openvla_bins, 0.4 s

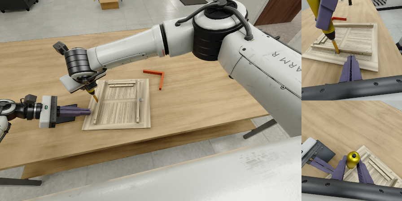R -273 -68 535, -41 7 91, 74 -55 38, 32. L -300 54 589, 76 8 64, 37 76 -53, 2. Base. Head -12 55. Camera 540, 0 -58 -82

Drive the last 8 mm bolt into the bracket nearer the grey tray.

128 128 128 128 128 128 0 128 128 128 128 128 128 0 128 128 128 128 128
